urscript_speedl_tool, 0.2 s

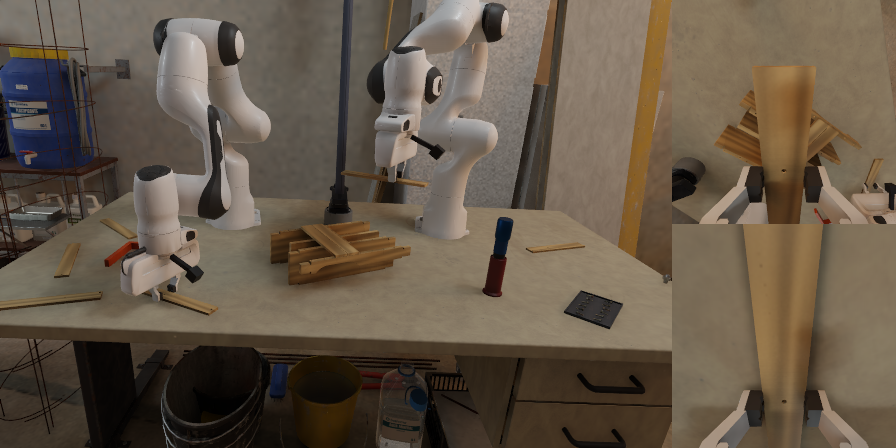R -371 500 895, 0 100 0, -42 0 -91, 31. L 155 232 1026, 0 100 -1, -45 -1 -89, 30. Camera 515, 2 33 94, 100 -5 0

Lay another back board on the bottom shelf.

speedl(in_tool([0.000, 0.000, 0.000, 0.00, 0.00, 0.00]), a=5) # right
rq_move(254) # right
speedl(in_tool([-0.166, 0.027, 0.168, 0.01, -0.02, 0.93]), a=5) # left
rq_move(255) # left
